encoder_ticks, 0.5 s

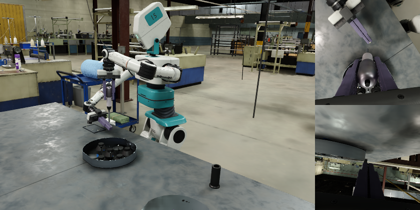R joints 49 24 -71 73 -52 59 -92, 415 83 833, -28 90 -33, -96 -29 0, 2. L joints 100 32 -81 103 -78 102 -28, 427 113 1037, 1 0 -100, -98 20 -1, 36. Torso joints 353. Base. Camera 932 1531 1409, -49 -83 -27, -86 50 3
2600,2320,1236,2877,1457,2719,1006,2,3190,2412,1125,3217,1157,3209,1724,36,353,0,0,2048

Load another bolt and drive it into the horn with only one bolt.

2591,2319,1241,2877,1463,2715,998,0,3220,2390,1103,3228,1186,3187,1757,0,353,0,0,2048
